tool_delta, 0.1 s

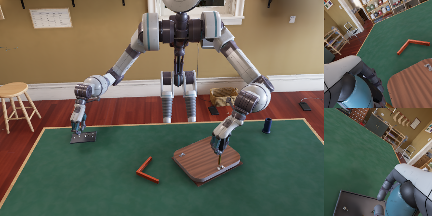R -521 988 1310, -6 99 -10, -25 -12 -96, 2, tips 24 42 133, 27 74 135, 9 54 92. L 257 855 988, 1 100 1, 80 -2 60, 22, tips 22 -36 153, 34 -78 154, 8 -80 154. Base. Camera 1795, -1 53 85, 100 3 0

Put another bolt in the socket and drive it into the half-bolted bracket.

R478496515502505508501t500500500i500500500m500500500 L497502504500499499485t502473491i498511497m500514494 B500500500
